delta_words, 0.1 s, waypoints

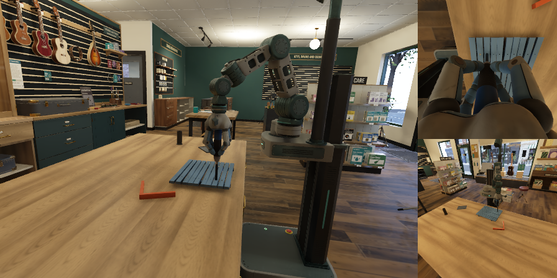R 43 241 891, 0 100 -1, -57 0 82, 25, tips 0 -23 155, 22 0 156, 0 21 155, -22 0 156. Base. Camera 398, 1 21 98, 100 -4 0

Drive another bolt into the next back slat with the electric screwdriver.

R up 3 tipaway 0 close 15t500514493i473499483m502476486r528499483 B500500500
